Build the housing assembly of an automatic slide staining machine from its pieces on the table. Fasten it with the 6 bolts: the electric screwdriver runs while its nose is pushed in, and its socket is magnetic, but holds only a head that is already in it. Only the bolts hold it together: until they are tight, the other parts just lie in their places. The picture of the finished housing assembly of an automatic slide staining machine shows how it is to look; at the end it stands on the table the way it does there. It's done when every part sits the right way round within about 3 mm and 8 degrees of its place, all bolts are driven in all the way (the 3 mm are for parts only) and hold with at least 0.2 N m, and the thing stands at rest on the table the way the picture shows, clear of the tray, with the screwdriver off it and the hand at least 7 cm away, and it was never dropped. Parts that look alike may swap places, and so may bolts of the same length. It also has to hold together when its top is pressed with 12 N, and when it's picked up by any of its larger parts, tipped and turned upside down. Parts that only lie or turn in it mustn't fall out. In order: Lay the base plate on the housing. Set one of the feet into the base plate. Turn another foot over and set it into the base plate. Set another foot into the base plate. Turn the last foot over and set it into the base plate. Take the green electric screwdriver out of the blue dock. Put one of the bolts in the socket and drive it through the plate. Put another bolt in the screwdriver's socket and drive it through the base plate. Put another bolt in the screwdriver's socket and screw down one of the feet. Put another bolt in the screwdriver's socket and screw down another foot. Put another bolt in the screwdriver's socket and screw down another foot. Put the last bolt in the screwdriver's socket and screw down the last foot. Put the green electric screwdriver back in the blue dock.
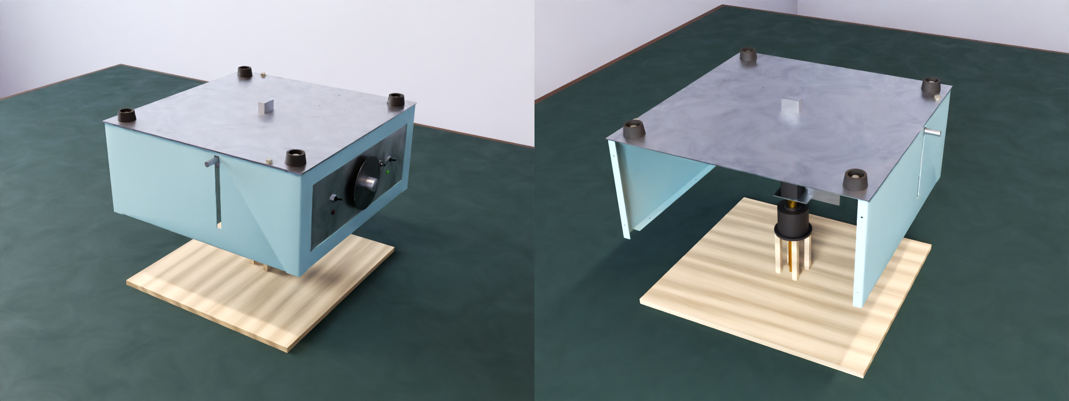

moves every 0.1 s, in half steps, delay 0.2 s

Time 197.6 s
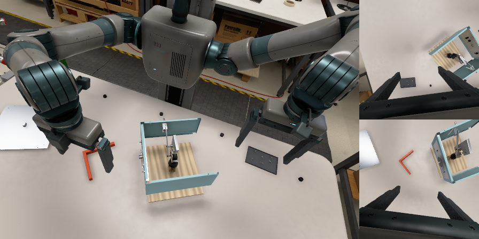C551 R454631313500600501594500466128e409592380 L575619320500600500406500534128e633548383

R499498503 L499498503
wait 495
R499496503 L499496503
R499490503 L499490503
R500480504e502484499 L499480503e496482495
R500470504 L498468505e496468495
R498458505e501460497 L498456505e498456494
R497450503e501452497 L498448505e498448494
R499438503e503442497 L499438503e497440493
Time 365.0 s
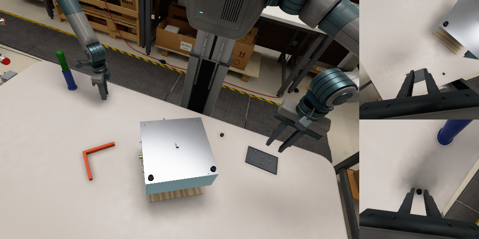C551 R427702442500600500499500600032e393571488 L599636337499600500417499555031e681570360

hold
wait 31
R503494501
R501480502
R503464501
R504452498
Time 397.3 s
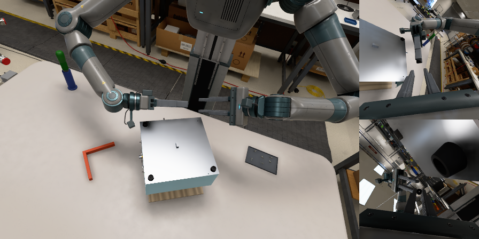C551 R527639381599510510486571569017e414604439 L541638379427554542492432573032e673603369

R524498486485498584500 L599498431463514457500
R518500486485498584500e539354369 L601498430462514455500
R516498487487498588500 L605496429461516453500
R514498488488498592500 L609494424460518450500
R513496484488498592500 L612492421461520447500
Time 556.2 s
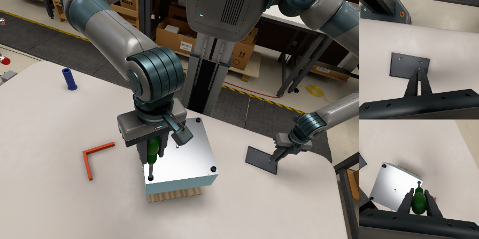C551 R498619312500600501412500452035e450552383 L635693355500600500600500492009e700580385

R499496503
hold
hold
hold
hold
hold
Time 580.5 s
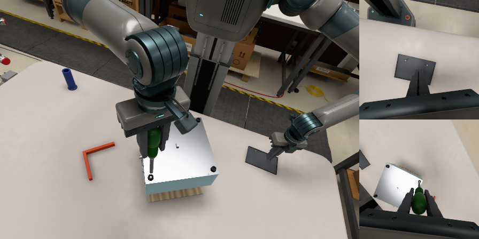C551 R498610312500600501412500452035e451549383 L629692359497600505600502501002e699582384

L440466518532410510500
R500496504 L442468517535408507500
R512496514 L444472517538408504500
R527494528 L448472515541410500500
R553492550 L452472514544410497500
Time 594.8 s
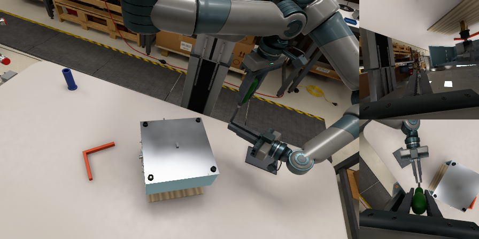C551 R572616371499600501412500452035e487550372 L572652370430520568430499429011e679597369

R486458476 L547464489452514524500e535456511
R473464446 L548458500436520533500
R457474416 L545458505423528538500
R445484393 L544462506420532542500
R440490380 L542470508417536541500
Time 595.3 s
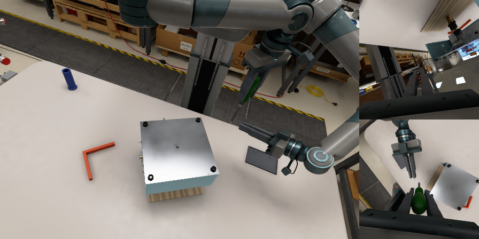C551 R569610365499600501412500452035e486547373 L582647367432530567427468440011e685590371

R440494376 L543478510419540540500
R440496376 L546484511419544540500
R441500379 L548492511421548539500
R444504387 L548500511422552537500
R453510402 L545510510425556533500
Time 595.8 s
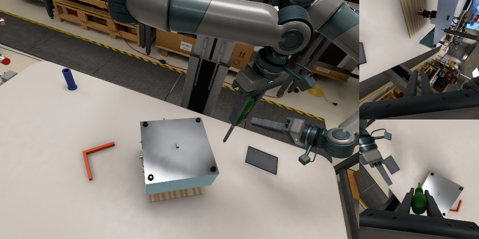C551 R557609339500600502412501452035e480547374 L592642368438550560434425494011e695580378

R464516428 L541518509427558532500
R477520455 L536526509429562532503
R489522479 L532532509430564529500
R495518493 L529536507430568529496e508486510
R498512501 L526538505433570526500
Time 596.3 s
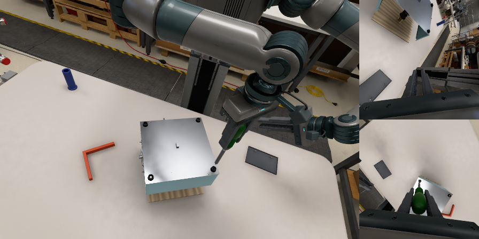C551 R549612322500600501412500452035e481548373 L601645370447566552466426558014e700574384

L525540503434572523500
L522540502437574522500
R499496503 L520542501439578519500
L520542502441580516500
L520542501445582514500
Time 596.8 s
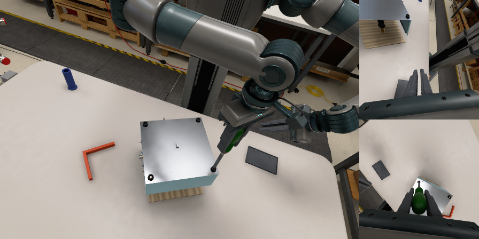C551 R549615321500600501412500452035e481550373 L606654370458581541518463591010e702572386

L520544501448584511500
L518546501450586510500
L518546501451588507500
L517544499454588504500
L516546498457590500500
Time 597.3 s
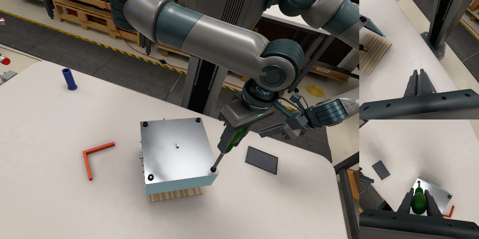C551 R549615321500600501412500452035e481550373 L611664369471591529572501569010e702574386

L516548498461590499500e486522486
L516550498464592496500
L518552497467592494500
L517556499470592491500
L520558501472588490500
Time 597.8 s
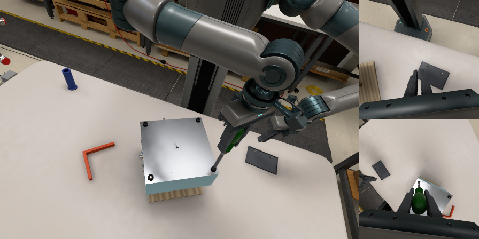C551 R549615321500600501412500452035e481550373 L614675368485598515599514507010e700578384

L518558501478580488500
L516554502482566488500
L510546502488544492500
L503538503493526494500
L502530504
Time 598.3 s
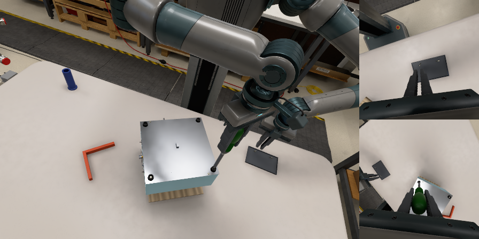C551 R549615321500600501412500452035e481550373 L618687368498600502586503449010e696586383

L500522504
hold
hold
hold
hold
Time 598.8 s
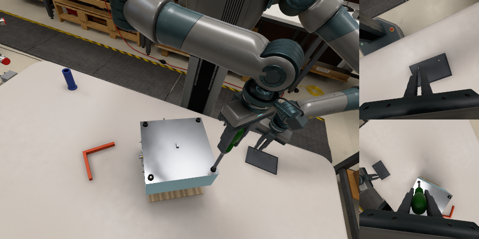C551 R549615321500600501412500452035e481550373 L619693368500600501582500442010e694590382

hold
hold
hold
hold
hold
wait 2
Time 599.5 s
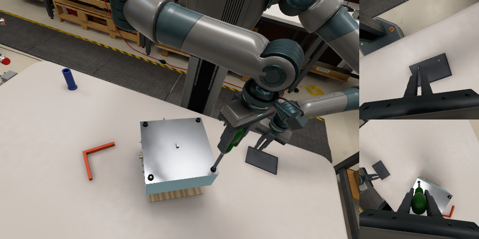C551 R549615321500600501412500452035e481550373 L619693368500600501582500442010e694590382

hold
hold
hold
hold
hold
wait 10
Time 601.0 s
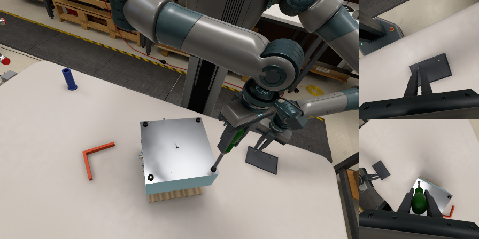C551 R549615321500600501412500452035e481550373 L619693368500600501582500442010e694590382

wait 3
R500498504
R500502504
R500506504
R500508504
R500506504
R500506504
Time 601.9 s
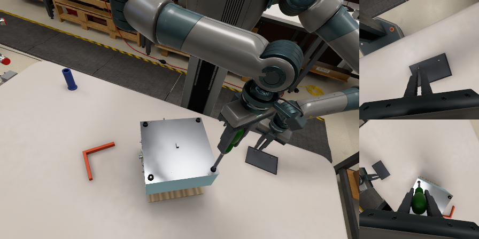C551 R549616321500600501412500452035e481551373 L619693368500600501582500442010e694590382

R500506504
R500506504
R499504503
R499504503
R499504503
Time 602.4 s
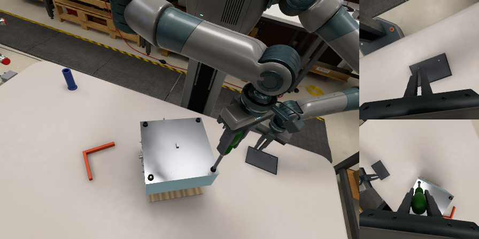C551 R549618321500600501412500452035e481552373 L619693368500600501582500442010e694590382

R500504504
R498504505
R499496503
hold
hold
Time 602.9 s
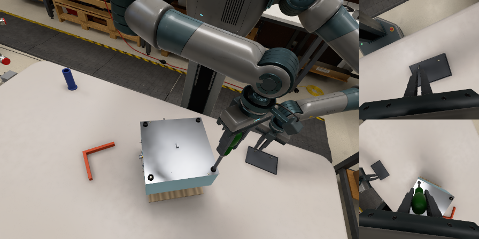C551 R549619321500600501412500452035e482552373 L619693368500600500582500442010e694590382

hold
hold
R498496505
hold
hold
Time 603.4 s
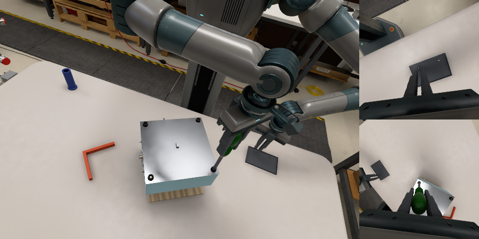C551 R549619321500600501412500452035e482552373 L619693368500600501582500442010e694590382

hold
R499498503
hold
R494498502
hold
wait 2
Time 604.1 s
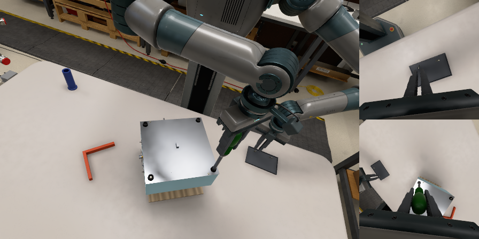C551 R549619321500600501412500452035e482552373 L619693368500600500582500442010e694590382

R500498504
hold
hold
R500496504
hold
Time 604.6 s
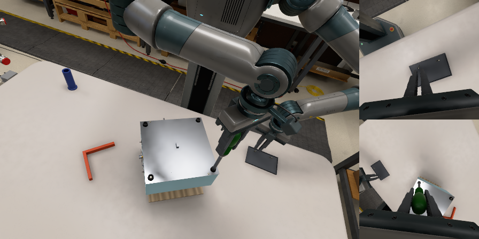C551 R549619321500600501412500452035e481553373 L619693368500600500582500442010e694590382

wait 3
R500498504
R499502503
R499508503
R499512503
hold
hold
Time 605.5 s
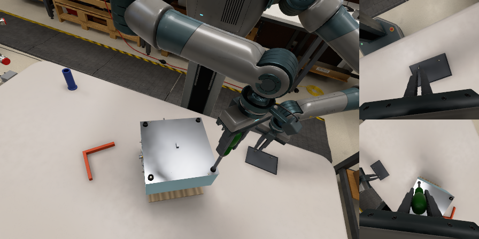C551 R549619321500600500412500452035e481553373 L619693368500600500582500442010e694590382

hold
hold
R499508503
hold
R500508504
